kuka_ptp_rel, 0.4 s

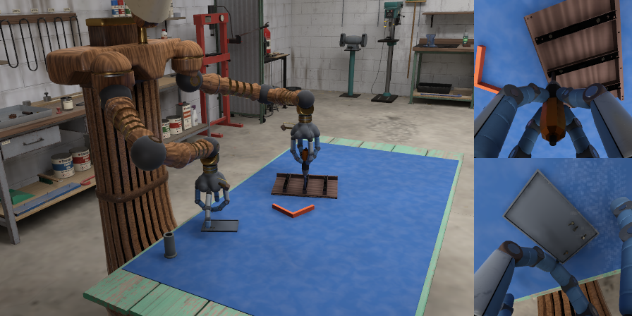R joints 39 80 -118 135 63 -78 -102, 404 -85 52, 0 0 -100, -92 -40 0, 0, tips 0 -8 161, 118 0 176, 0 8 162, -118 0 176. L joints 65 73 -87 110 75 -96 -1, 637 353 176, 3 -2 -100, -71 71 -3, 24, tips 0 21 179, 20 -2 178, -3 -23 179, -23 1 179. Torso joints 319. Base. Camera 1338 -1448 866, -48 81 -33, 87 50 -3

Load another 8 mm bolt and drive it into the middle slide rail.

L: PTP_REL {A1 0.03, A2 -0.05, A3 -0.05, A4 -0.10, A5 -0.07, A6 0.06, A7 -0.13}
L: GRIP(9.6)
L: SET_index({index_x 2.8, index_y -1.1, index_z 2.6})
L: SET_ring({ring_x -0.2, ring_y 1.5, ring_z 0.1})
